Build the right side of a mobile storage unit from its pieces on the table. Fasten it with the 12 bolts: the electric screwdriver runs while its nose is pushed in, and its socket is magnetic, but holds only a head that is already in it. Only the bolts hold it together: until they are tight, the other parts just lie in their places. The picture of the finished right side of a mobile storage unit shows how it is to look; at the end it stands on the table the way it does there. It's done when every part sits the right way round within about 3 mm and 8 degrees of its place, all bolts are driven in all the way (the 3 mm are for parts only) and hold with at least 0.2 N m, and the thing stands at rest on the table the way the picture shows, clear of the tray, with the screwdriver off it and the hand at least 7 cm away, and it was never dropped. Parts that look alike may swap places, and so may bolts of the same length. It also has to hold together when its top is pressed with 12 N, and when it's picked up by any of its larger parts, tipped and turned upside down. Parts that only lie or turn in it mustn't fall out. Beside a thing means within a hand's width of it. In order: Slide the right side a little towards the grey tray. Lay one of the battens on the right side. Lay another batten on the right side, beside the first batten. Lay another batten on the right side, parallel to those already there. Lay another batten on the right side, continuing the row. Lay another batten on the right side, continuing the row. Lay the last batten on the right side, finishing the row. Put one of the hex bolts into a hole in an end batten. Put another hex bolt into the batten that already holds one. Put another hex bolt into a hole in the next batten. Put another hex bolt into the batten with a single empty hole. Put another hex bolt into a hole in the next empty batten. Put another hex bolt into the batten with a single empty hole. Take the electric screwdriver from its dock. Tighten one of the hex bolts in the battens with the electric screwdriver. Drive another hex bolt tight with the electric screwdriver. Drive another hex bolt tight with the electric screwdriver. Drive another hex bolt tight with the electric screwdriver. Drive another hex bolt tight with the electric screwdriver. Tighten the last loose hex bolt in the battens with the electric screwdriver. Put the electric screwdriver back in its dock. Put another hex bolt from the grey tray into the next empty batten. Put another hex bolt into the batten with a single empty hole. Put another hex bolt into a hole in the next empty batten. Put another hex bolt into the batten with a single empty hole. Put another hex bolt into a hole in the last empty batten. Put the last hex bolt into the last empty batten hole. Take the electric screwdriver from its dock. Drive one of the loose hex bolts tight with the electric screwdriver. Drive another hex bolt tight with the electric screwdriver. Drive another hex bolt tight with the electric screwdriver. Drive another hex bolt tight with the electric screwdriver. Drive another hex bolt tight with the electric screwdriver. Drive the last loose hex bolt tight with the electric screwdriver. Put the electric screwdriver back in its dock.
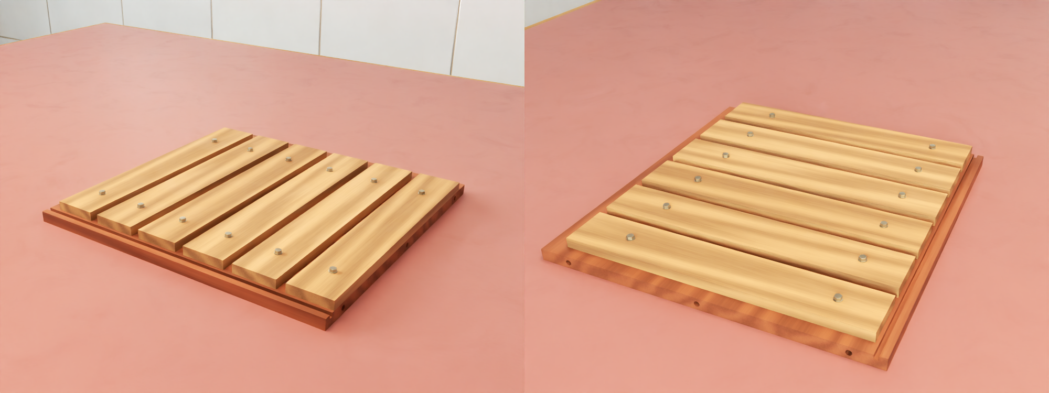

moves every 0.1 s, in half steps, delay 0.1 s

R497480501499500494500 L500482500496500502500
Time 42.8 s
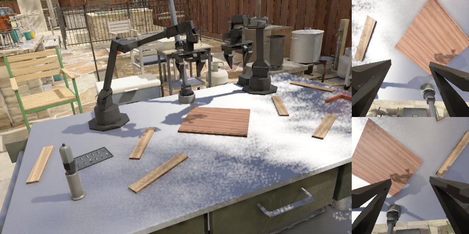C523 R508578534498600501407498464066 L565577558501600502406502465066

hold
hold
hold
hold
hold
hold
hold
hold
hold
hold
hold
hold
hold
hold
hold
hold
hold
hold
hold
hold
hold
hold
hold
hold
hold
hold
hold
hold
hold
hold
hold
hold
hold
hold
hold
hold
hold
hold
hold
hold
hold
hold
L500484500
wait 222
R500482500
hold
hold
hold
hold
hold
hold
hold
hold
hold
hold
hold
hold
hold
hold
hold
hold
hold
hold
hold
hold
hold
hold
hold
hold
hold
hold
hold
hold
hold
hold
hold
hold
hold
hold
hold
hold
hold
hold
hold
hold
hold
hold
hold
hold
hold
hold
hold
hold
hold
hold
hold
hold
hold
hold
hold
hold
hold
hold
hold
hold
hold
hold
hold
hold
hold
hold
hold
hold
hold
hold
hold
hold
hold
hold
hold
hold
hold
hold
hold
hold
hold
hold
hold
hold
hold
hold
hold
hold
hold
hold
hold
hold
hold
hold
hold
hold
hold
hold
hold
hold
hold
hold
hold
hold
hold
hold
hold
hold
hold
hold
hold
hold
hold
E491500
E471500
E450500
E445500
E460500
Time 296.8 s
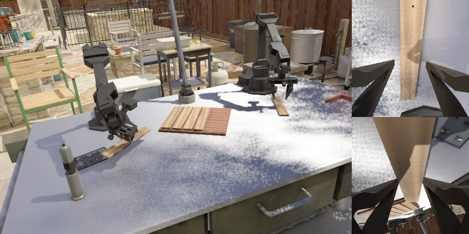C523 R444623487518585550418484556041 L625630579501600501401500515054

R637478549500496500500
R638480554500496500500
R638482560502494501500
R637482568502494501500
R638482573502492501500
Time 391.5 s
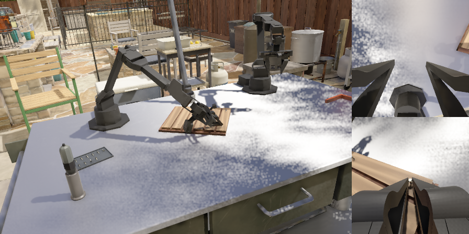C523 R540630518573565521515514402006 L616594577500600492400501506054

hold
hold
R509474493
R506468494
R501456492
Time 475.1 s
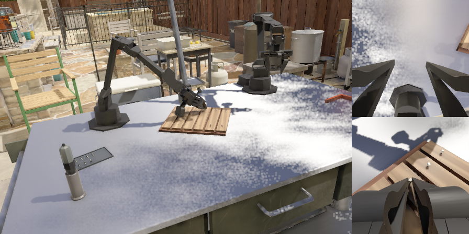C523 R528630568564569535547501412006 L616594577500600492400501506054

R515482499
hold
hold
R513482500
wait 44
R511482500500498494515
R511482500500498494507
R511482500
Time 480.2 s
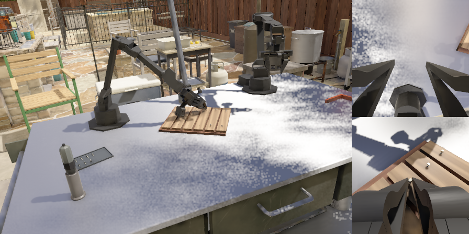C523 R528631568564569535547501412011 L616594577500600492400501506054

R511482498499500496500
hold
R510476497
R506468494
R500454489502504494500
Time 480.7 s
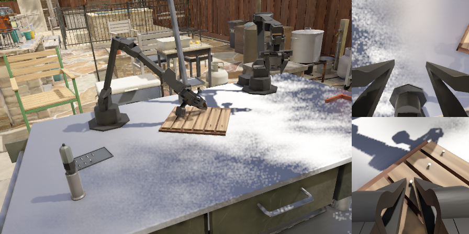C523 R528631568563569535547501412013 L616594577500600492400501506054

R492440482504508495500
R477434469511518500500
R461444454521532507500
R445458440531546515500
R436466428538558520500
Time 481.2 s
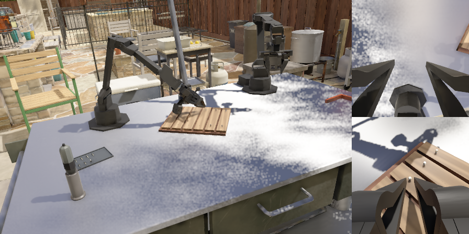C523 R525626565564569534540508409013 L616594577500600492400501506054

R430470422541566521500
R428470421544570520500
R426472421545572518500
R426476421545574516500
R425480420545576516500
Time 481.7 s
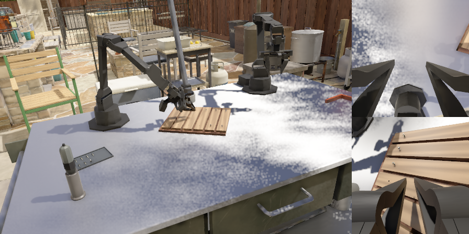C523 R512624553565571527499536407013 L616594577500600492400501506054

R423484419544576514500
R421484419543576511500
R419484418543578509500
R417484417542578507500
R415484417540578506500
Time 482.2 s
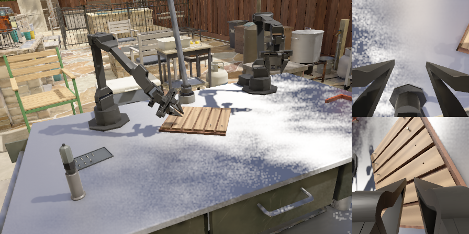C523 R495623536567573514446561442013 L616594577500600492400501506054

R414486418539580503500
R413486418540580502500
R407488420539580499500
R406490419539580499500
R405490421537582496500
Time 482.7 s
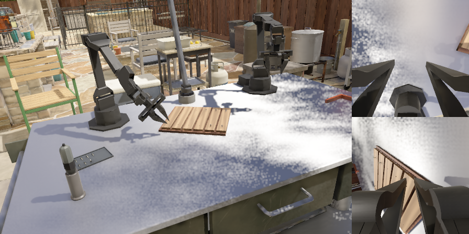C523 R478623520567574499426567499013 L616594577500600492400501506054

R406492424536582496500
R407492426534582493500
R406494424535582491500
R403494421534582489500
R402492418533582486500
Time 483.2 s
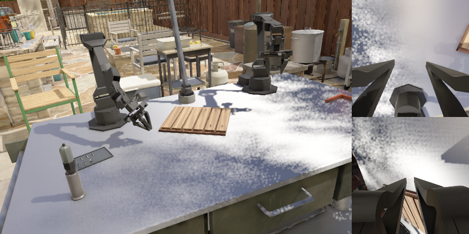C523 R460624505563576482444560557013 L616594577500600492400501506054

R398494423531582485500
R396496429531582484500
R391498436531582484500
R387500442532582482500
R385500448530582481500
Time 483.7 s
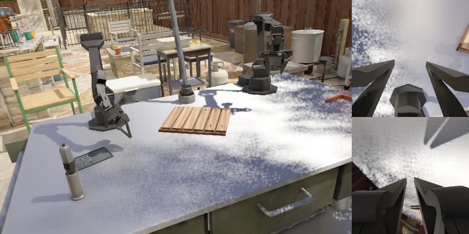C523 R440624491555577467492544589013 L616594577500600492400501506054

R385500453529582478500
R385498459527582478500
R388500468526582475500
R390500482526582475500
R395504496526578475500
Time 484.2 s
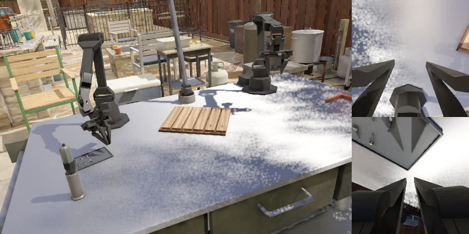C523 R419626485545578458544522587013 L616594577500600492400501506054

R408512507523570476500
R428518512518558479500
R452520510512538485500
R472520507507524492500
R487516502
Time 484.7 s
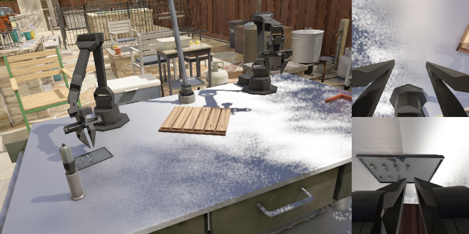C523 R400629485535580451583498556013 L616594577500600492400501506054

R494512500
hold
R498502499
hold
hold
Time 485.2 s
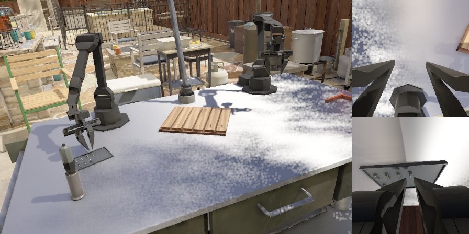C523 R399632485534580451586496552013 L616594577500600492400501506054

hold
hold
hold
hold
hold
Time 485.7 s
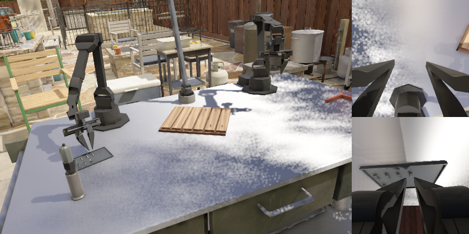C523 R399632485534580451586496551013 L616594577500600492400501506054

hold
hold
hold
hold
hold
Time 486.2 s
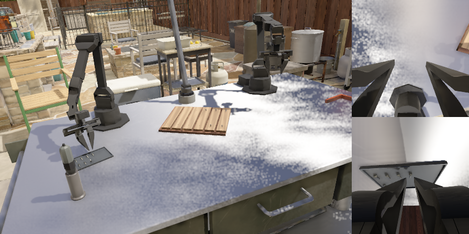C523 R399632485534580451586496551013 L616594577500600492400501506054

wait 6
R501498498
R503500497
R504502495
R506508496500502500500
R508512494500504500500
R508514494500506500500
R508514496499506502500
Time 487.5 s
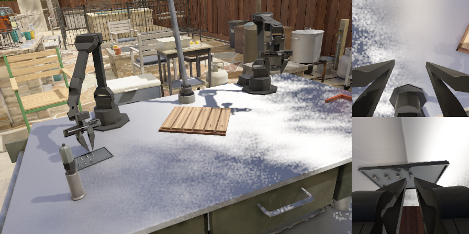C523 R399633485533580450587496550013 L616594577500600492400501506054

R505512498
R503510499
R503508499
R503506499498500499500
R503504499
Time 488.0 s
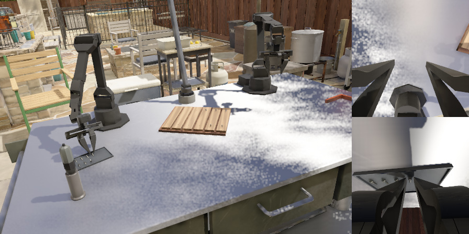C523 R400636484531581450588496548013 L616594577500600492400501506054

hold
hold
hold
hold
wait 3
R500500500500500500487
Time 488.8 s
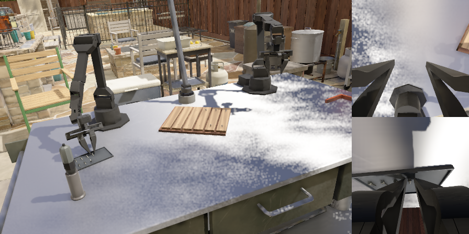C523 R400637484531580449588496547013 L616594577500600492400501506054

hold
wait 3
R501492496497500501500
R500482489496500501500
R500470487
R499458485494498500500
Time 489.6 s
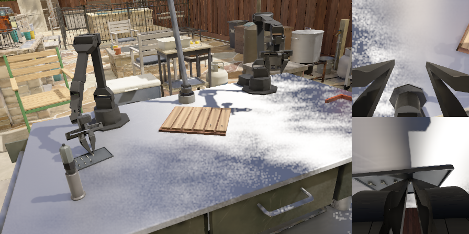C523 R400637484531580449588496547006 L616594577500600492400501506054

R498448482
R497444484
R495450485493500502500
R494458487
hold
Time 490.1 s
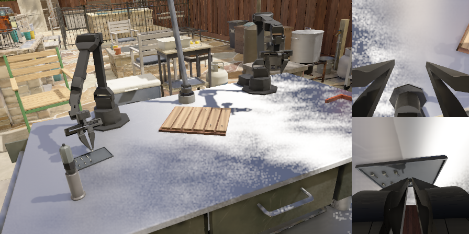C523 R400632484532580450588495548006 L616594577500600492400501506054

hold
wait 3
R495480485493502502500
hold
hold
hold
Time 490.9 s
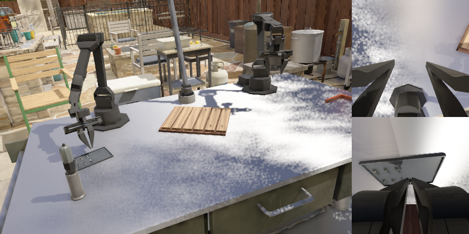C523 R400629484532580449588496548006 L616594577500600492400501506054

R497482486493500502500
R503482486492496504500
R512482485489488507500
R532478482485470514500
R552476478478452520500
R571472479472436526500
R584470484466426528500
